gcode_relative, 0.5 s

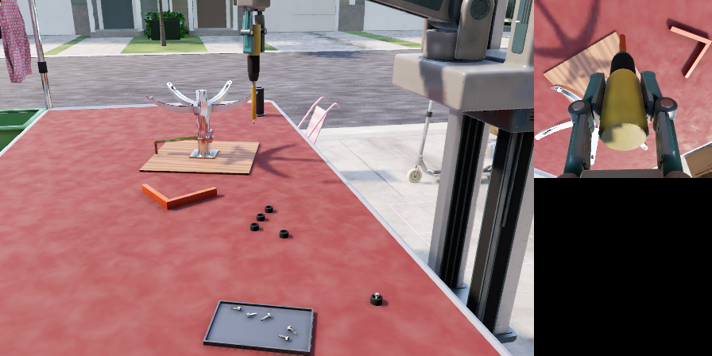R 582 25 338, 0 2 -100, 68 73 1, 34. Base. Camera 783 1169 456, -19 -91 -36, -98 20 0

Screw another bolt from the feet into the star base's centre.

G91 G1 X49.6 Y-94.0 Z30.2 A0.4 B-0.5 C-15.8 S20.2
